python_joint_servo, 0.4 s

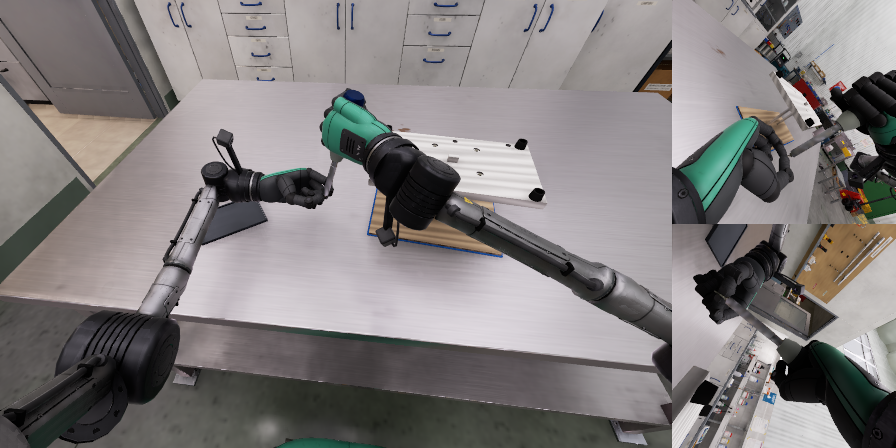R joints 60 31 -63 114 -10 -43 -16, 600 33 250, 99 -9 -11, 10 99 11, 0, tips 35 64 103, 20 39 66, 6 37 66, -9 34 62, -22 32 59. L joints 42 12 -4 61 96 -91 6, 538 77 115, -58 -81 -5, -81 58 10, 0, tips 19 -41 106, 19 -53 107, 7 -45 63, -10 -43 56, -22 -42 51. Torso joints 206. Base. Head 7 39. Camera 159 10 491, 65 9 -75, 11 -99 -2
right.servo_j([1.047, 0.539, -1.108, 1.994, -0.182, -0.749, -0.282])
right.gripper.move(0.000)
right.move_thumb(0.035, 0.064, 0.103)
right.move_index(0.020, 0.039, 0.066)
right.move_middle(0.006, 0.037, 0.066)
right.move_ring(-0.009, 0.034, 0.062)
right.move_little(-0.022, 0.032, 0.059)
left.servo_j([0.737, 0.205, -0.074, 1.058, 1.684, -1.590, 0.102])
left.gripper.move(0.000)
left.move_thumb(0.019, -0.041, 0.106)
left.move_index(0.019, -0.053, 0.107)
left.move_middle(0.007, -0.045, 0.063)
left.move_ring(-0.010, -0.043, 0.056)
left.move_little(-0.022, -0.042, 0.051)
torso.move(0.206)
base.move(0.000, 0.000, 0.000)
head.move(0.114, 0.681)

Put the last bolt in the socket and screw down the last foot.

right.servo_j([1.030, 0.396, -1.106, 1.990, -0.287, -1.134, -0.250])
right.move_thumb(0.034, 0.065, 0.103)
right.move_index(0.020, 0.047, 0.056)
right.move_middle(0.005, 0.045, 0.061)
right.move_ring(-0.010, 0.042, 0.056)
right.move_little(-0.022, 0.040, 0.048)
left.servo_j([0.737, 0.205, -0.075, 1.064, 1.684, -1.589, 0.106])
left.move_thumb(0.020, -0.046, 0.103)
left.move_index(0.020, -0.049, 0.105)
left.move_ring(-0.010, -0.044, 0.055)
